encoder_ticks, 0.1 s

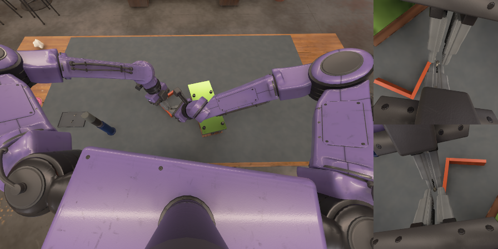R joints 100 13 54 115 -139 -34 -96, 394 116 140, 28 61 -74, 91 -42 0, 11. L joints 105 52 51 114 -54 -59 -51, 410 149 135, -15 -34 -93, -91 41 -1, 2. Torso joints 799. Base. Camera 106 8 729, 36 5 -93, 14 -99 0
3181,2194,2666,3351,467,1661,959,11,3242,2636,2633,3346,1431,1371,1467,2,799,0,0,2048

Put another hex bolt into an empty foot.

3181,2194,2665,3351,467,1661,960,0,3242,2636,2633,3346,1431,1371,1467,0,799,0,0,2048
